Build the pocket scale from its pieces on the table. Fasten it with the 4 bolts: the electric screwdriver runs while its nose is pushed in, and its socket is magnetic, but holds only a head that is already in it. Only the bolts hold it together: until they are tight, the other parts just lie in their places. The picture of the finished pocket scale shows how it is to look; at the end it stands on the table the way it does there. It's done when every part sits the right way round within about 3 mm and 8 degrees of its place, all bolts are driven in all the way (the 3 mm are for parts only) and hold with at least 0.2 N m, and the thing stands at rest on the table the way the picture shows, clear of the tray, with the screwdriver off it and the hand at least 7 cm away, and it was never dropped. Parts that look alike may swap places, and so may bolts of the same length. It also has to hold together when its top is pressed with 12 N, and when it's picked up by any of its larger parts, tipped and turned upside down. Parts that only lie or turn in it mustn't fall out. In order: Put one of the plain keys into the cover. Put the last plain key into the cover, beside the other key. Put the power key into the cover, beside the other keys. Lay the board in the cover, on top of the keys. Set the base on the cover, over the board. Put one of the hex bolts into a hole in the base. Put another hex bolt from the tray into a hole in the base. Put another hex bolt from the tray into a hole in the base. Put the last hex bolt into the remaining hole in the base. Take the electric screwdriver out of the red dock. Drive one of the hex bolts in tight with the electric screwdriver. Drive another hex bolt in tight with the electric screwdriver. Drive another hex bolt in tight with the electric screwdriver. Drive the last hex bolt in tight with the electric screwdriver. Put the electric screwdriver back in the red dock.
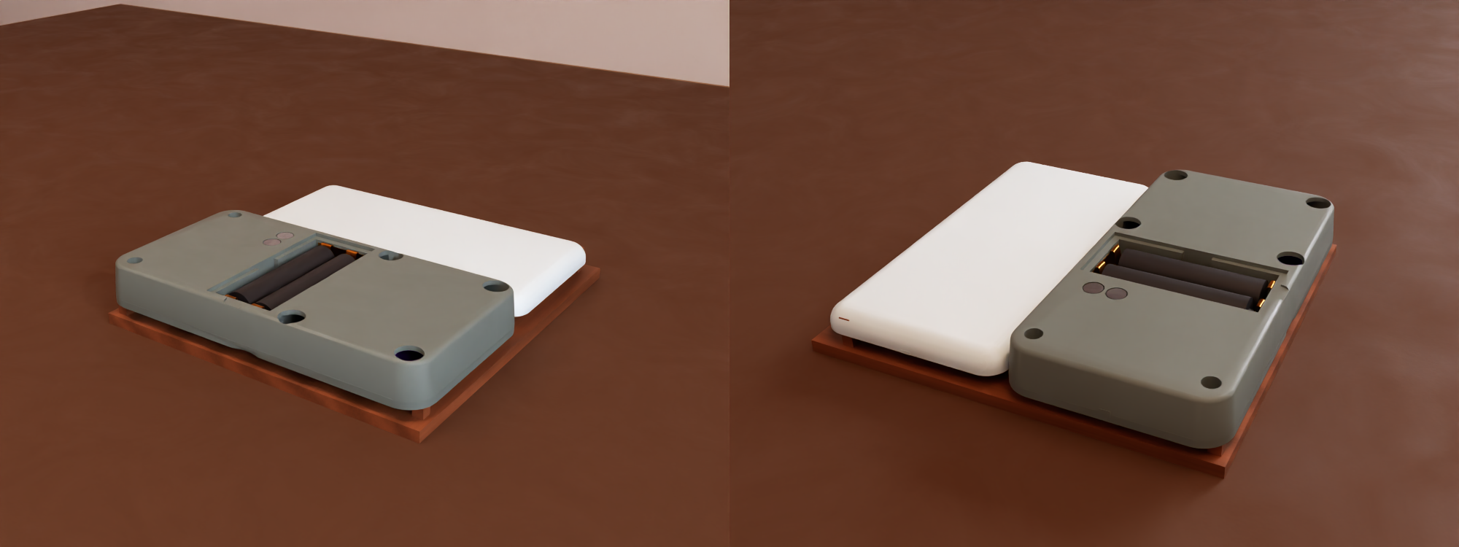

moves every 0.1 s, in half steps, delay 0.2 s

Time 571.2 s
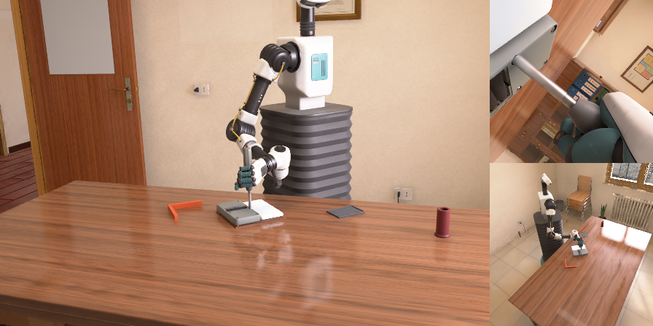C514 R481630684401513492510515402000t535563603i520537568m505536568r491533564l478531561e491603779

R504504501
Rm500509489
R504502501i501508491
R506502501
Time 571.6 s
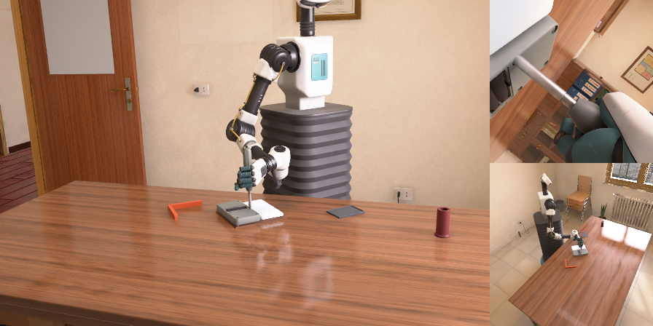C514 R481630684401513492510515402000t535563603i520537568m505536568r491533564l478531561e491603779

Rr499510487
R504504501
hold
hold
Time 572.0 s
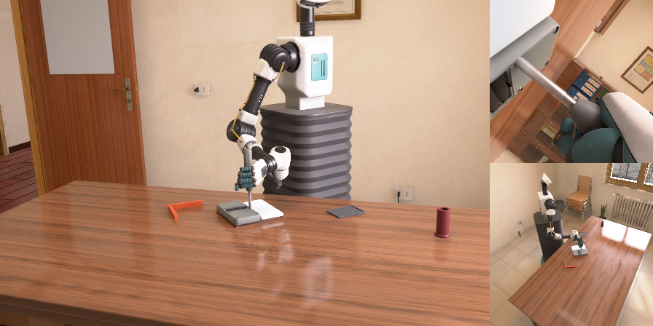C514 R481630684401512492510515402000t535563603i520537568m505536568r491533564l478531561e491604779

R504504501
hold
hold
Rr498510488
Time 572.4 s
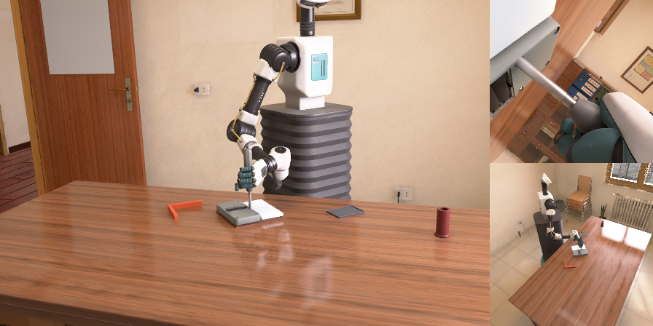C514 R481630684401512492510515402000t535563603i520537568m505536568r491533564l478531561e492604779

R504504501
hold
hold
R504504501
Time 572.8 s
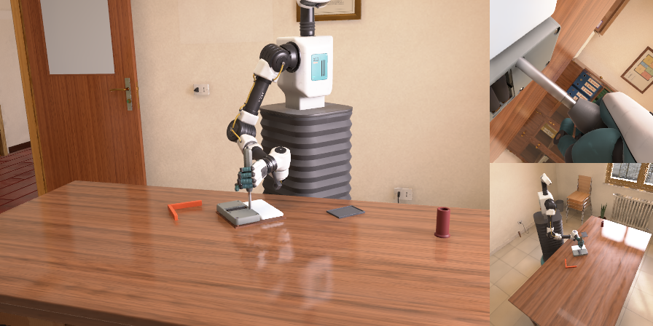C514 R481631684401512492510515402000t535563603i520537568m505536568r490533564l478531561e492604779

hold
hold
Rr499510487
R504504501
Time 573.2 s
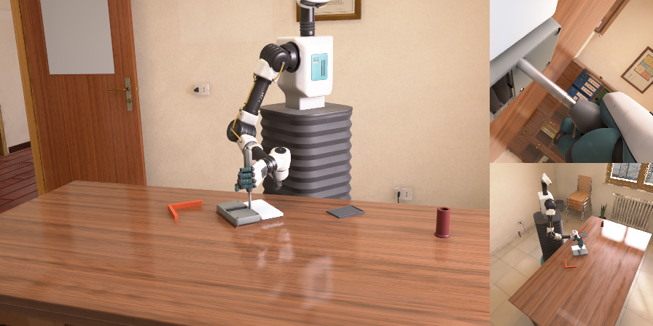C514 R481631684401512492510515402000t535563603i520537568m505536568r490533564l478531561e492604779

hold
Rr500510488
R504504501
hold
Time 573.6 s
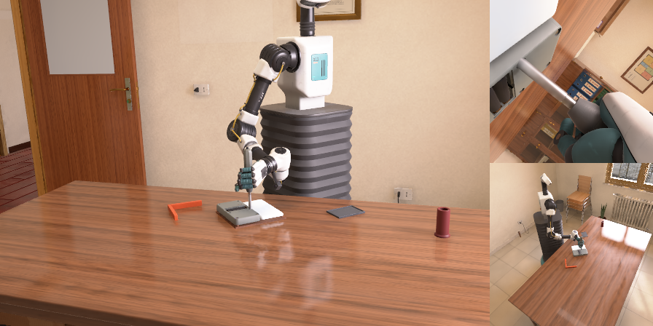C514 R481631684401512492510515402000t535563603i520537568m505536568r490533564l478531561e492604779

hold
hold
R504504501
hold
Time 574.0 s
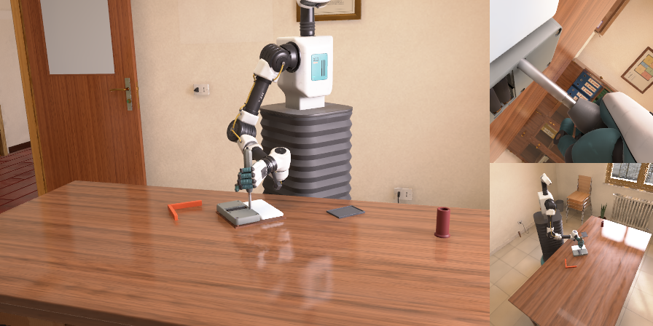C514 R481631684401512492510515402000t535563603i520537568m505536568r491533564l478531561e492604779

hold
Rr499510487
Ri501508492
hold
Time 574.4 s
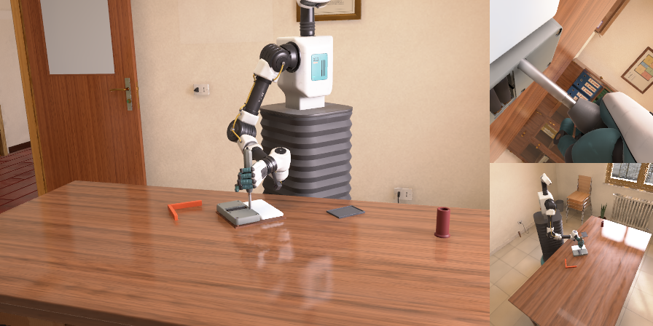C514 R481631684401512492510515402000t535563603i520537568m505536568r491533564l478531561e492604779

hold
hold
hold
R504504503
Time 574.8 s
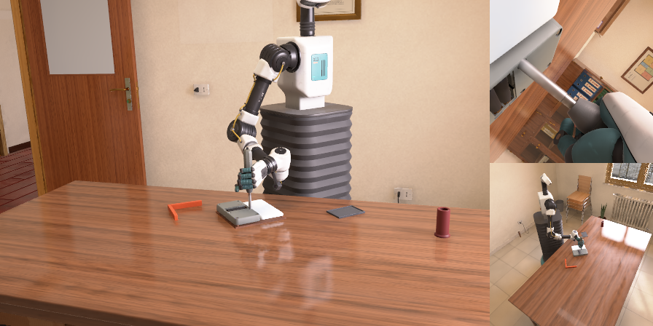C514 R481631684401512492510516402000t535563603i520538568m505536568r491533564l478531561e492604779

hold
R504504501m501509489l500508487
R504504501i501507491r498510487
hold
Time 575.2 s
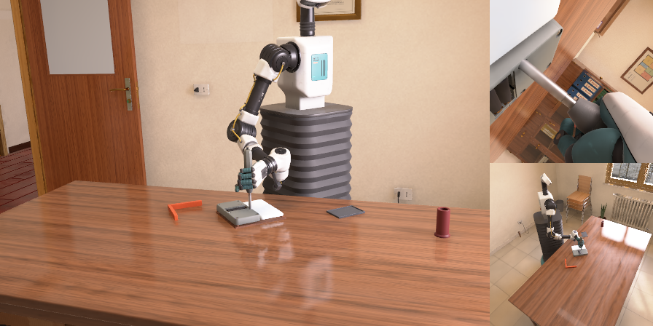C514 R481631684401512492510515402000t535564603i520538568m505537568r491533564l478531562e492604779

hold
hold
Rm500509489
R504506501
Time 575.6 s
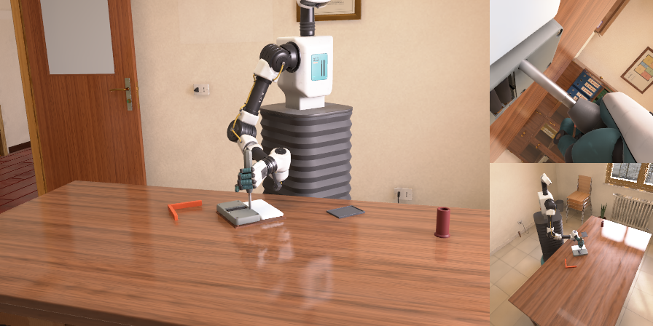C514 R481631684401512492510515402000t535564603i520538568m506537568r490533564l478531562e492604779

hold
Rr499510487l500508486
Rm499509489
hold
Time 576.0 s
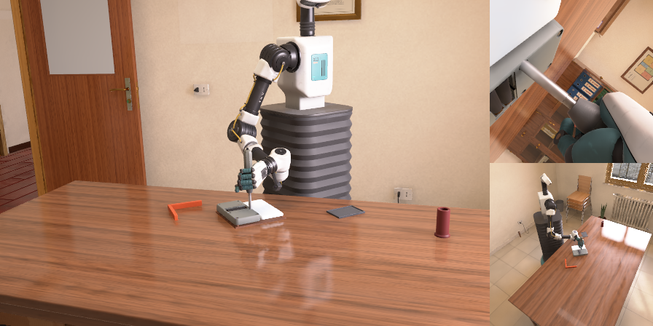C514 R481632684401512492510515402000t535564603i520538568m506537568r490533564l478531562e492604779

hold
hold
Ri500507491
R504506501498498500500r500510487
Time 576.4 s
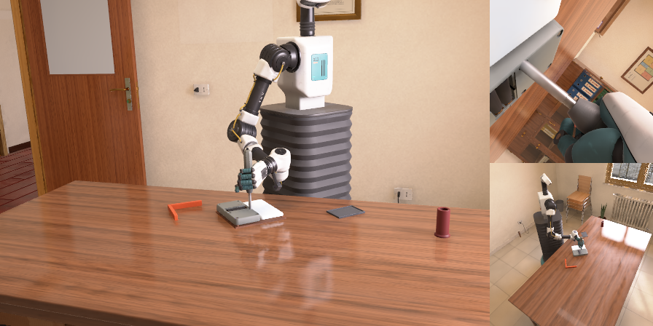C514 R481632684401512492510515402000t535564603i520538568m505537568r490533564l478531561e492604779

R502516500498490498500
R505486497498490502500
R517404490499500520500
R521374491499506524500m500509489
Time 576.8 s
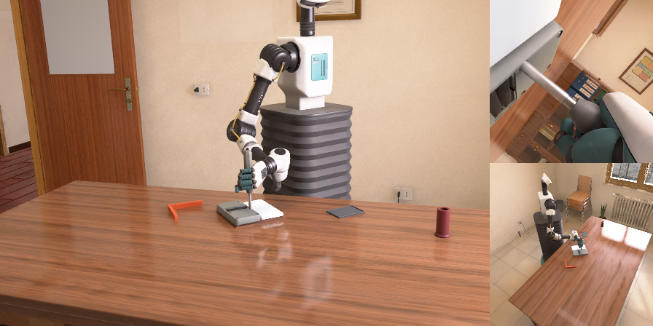C514 R481632683401513489513514402000t535564603i520537568m505537568r491533564l478531561e491603780

R504464503498500498500
R486560514501492478500
R486556512500494482500r499510488
hold
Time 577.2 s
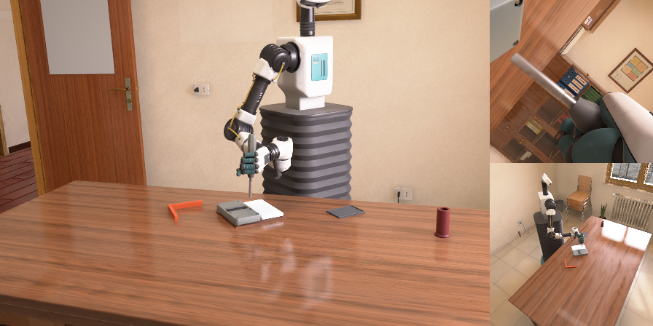C514 R483618682401506488513514402000t535564603i520538568m505536568r491533564l478531561e488602778

R502498500
hold
hold
hold
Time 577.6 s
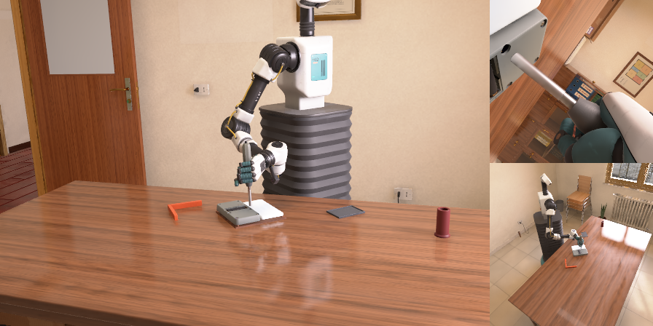C514 R481626684402514485517513402000t535564603i520538568m505536568r491533564l478531561e486601780

Rr498510488
Rm500509489
hold
Ri501507491
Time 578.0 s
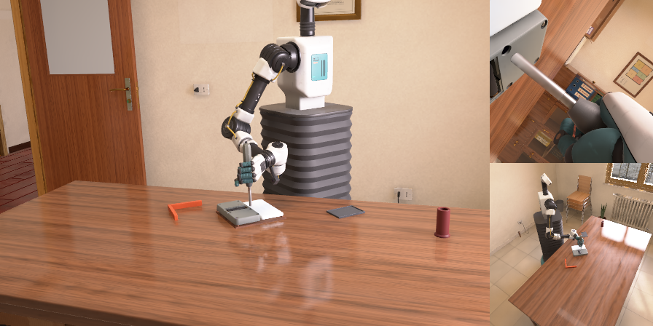C514 R481626684402514485516514402000t535564603i520538568m505536568r491533564l478531561e486601780

hold
hold
Rr499510488
hold
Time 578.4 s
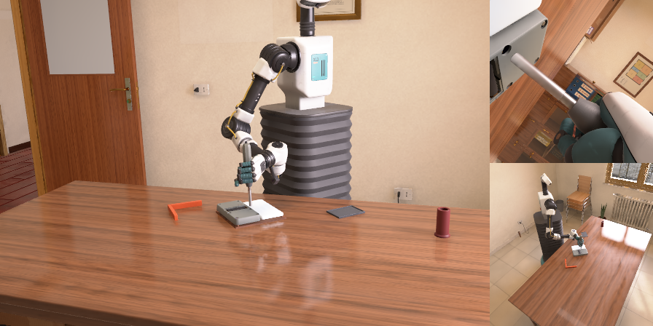C514 R481626684402514485516514402000t535564603i520537568m505536568r490533564l478531561e486601780

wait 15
Ri501508491
hold
hold
hold
Rm500509490
hold
hold
hold
R506496497
R518496486500502500500i500508491
R530496476502504500500
R537494469502504500500
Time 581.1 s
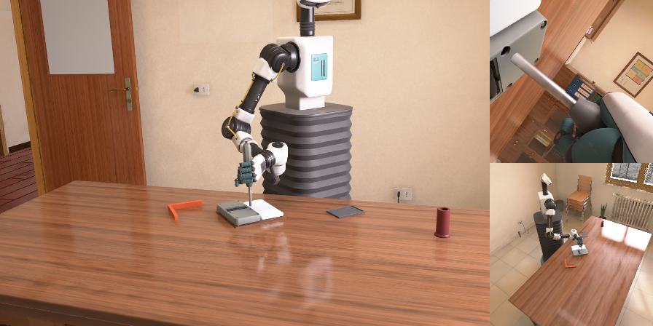C514 R481626683402514485516514402000t535564603i520537568m506536568r491533564l478531561e486601780

R537496469502504500500
R534496472500504500500r500510488l501509487
R529496478500504500500
R524496483
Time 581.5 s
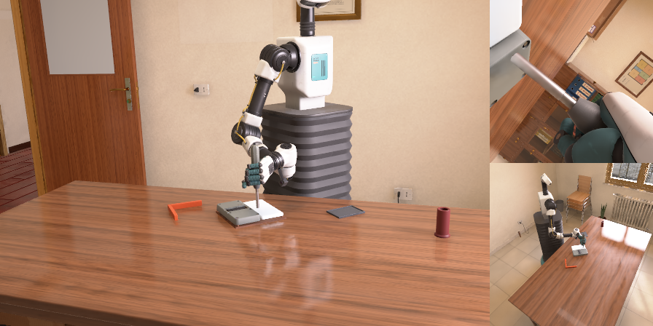C514 R488626677401512489513515402000t535564603i520538568m506536568r491533564l478531561e496606775

R520496485500502500500r499510488
R518496488
R514494488500502498500l500508487
R509496493i501508491
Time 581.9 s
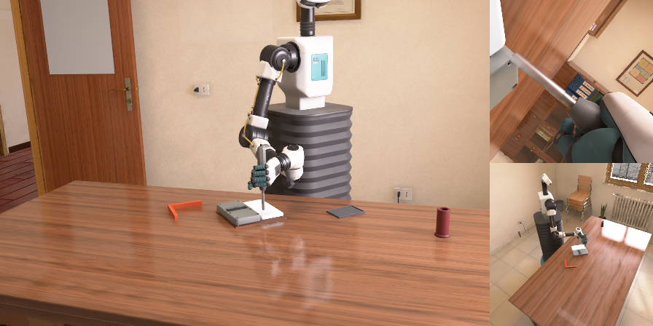C514 R493626673401511491510515402000t535564603i520538568m506537568r491533564l479531561e504608771

hold
R502496502l500508487
Rr498510488
Rm499509490
